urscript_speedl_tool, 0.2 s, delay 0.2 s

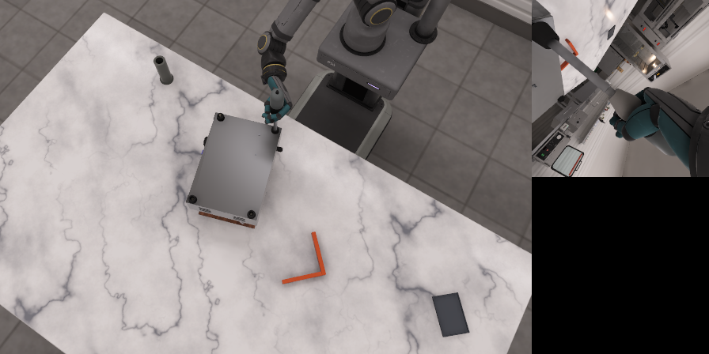R 7 1012 492, -53 9 -84, 84 -5 -54, 0, tips 11 38 100, 18 36 101, 3 25 94. Base. Camera 2072, 0 95 32, 100 0 0

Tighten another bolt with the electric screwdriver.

speedl(in_tool([-0.011, 0.001, 0.000, -0.01, 0.03, 0.00]), a=5)
rq_move(255)
set_thumb([0.000, 0.000, 0.000])
set_index([0.000, 0.000, 0.000])
set_middle([0.000, 0.000, 0.000])
set_base([0.000, 0.000, 0.00])
